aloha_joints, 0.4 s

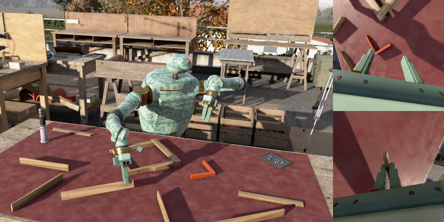R joints 93 56 -58 48 -130 79 65, 704 -593 60, 49 -9 -87, 86 -15 50, 7. L joints 126 17 -84 93 121 -84 133, 568 -57 222, 25 -43 -87, -43 75 -50, 62. Torso joints 143. Base. Camera 1830 -1086 826, -80 49 -33, 51 86 3
[2.192, 0.295, -1.470, 1.624, 2.117, -1.473, 2.325, 0.57, 1.615, 0.983, -1.017, 0.835, -2.269, 1.386, 1.135, 0.06, 0.143, 0.000, 0.000, 0.000]

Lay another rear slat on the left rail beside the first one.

[2.191, 0.295, -1.470, 1.624, 2.117, -1.473, 2.325, 0.57, 1.751, 1.035, -1.106, 0.991, -2.236, 1.688, 0.852, 0.00, 0.143, 0.000, 0.000, 0.000]
